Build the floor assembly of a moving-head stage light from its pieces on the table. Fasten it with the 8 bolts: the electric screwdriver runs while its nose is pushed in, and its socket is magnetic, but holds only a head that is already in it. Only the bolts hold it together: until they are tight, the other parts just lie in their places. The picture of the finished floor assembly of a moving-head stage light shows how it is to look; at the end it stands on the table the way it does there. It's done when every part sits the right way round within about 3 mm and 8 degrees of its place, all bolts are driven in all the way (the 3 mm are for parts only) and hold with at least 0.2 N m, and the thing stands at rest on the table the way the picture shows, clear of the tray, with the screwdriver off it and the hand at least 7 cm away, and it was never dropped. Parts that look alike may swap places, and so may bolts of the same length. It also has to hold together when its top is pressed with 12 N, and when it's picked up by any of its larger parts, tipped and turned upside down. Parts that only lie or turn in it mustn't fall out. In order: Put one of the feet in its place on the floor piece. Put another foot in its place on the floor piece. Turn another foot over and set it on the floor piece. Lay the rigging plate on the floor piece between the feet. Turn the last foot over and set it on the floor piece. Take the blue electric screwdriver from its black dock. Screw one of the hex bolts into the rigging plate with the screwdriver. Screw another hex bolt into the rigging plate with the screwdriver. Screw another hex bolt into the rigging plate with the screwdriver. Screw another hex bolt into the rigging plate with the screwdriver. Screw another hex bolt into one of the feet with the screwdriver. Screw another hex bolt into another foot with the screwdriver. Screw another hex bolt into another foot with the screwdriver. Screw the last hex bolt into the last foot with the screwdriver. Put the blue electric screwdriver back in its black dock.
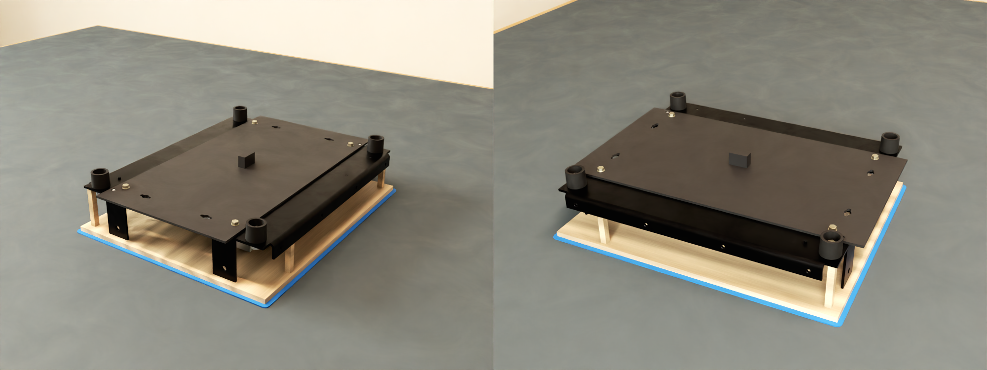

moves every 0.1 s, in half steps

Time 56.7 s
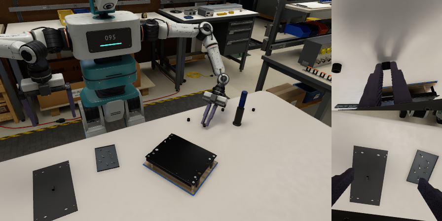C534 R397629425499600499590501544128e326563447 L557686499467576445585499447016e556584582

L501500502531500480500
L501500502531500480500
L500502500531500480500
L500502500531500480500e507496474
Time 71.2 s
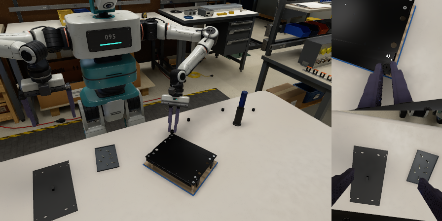C534 R397629425499600499590501544128e326562447 L514673465490590459402497518016e558582549

L500512500
L498514501
L498512501
L500510500
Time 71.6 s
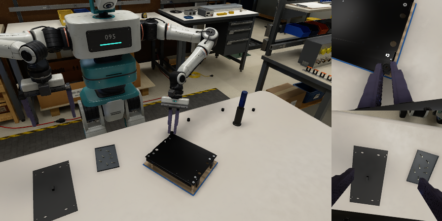C534 R397629425499600499590501544128e326562446 L514676465490591459402497518016e558583548

L500506500
L500504500
L500504500
L500504500
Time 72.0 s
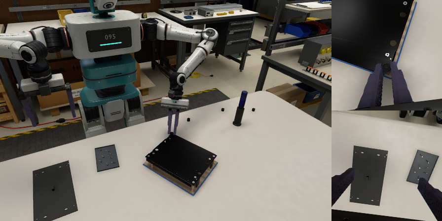C534 R397629425499600499590501544128e326562446 L514677465490591459402497517016e558584548

hold
L500502500500500500515
L500502500500500500514
hold
hold
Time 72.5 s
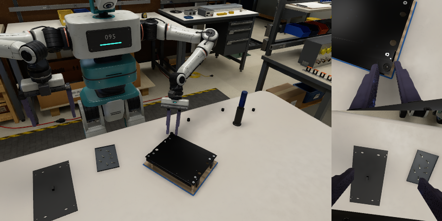C534 R397629425499600499590501544128e326562446 L514677466490590459402497517030e558584548

hold
L500490500
L503472501500500500506
L510460516504498499500
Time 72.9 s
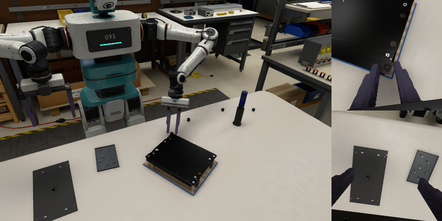C534 R397629425499600499590501544128e326562446 L514674465490590458402498517030e558583549

L522458537510494498500
L534464558516488498500
L544476573521486499500
L547488583523486498500
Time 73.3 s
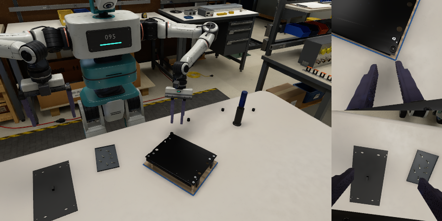C534 R397629425499600499590501544128e326562447 L521667477494594468401497510036e559578559

L545496588525486497500
L547502587525484499500
L547508587525484499500
L545522583523484500500
